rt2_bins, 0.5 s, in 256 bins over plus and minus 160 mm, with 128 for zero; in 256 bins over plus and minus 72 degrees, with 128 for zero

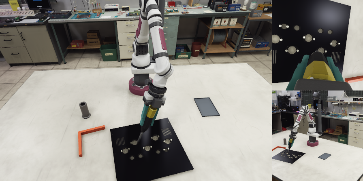R 420 6 135, 23 -26 -94, 20 -93 31, 33. Camera 883 -28 675, -78 -1 -62, 2 100 -3

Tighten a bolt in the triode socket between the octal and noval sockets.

0 125 140 124 116 126 128 254
